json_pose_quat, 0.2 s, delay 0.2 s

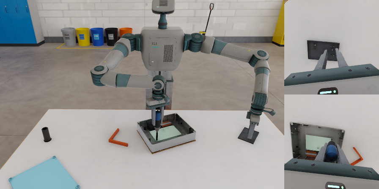R 545 -44 164, 0 0 -100, 40 -92 0, 37. L 497 554 36, 0 0 -100, 91 -41 0, 34. Base. Camera 1604 -110 896, -89 -2 -46, -2 100 -1
{"right": {"position": [0.545, -0.044, 0.164], "rotation": [0.000, -0.979, -0.203, -0.001], "gripper": 0.037}, "left": {"position": [0.497, 0.554, 0.036], "rotation": [0.000, -0.841, -0.541, 0.000], "gripper": 0.034}, "base": [0.000, 0.000, 0.000]}

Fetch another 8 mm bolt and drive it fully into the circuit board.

{"right": {"position": [0.545, -0.043, 0.159], "rotation": [0.000, -0.979, -0.203, -0.002], "gripper": 0.000}}
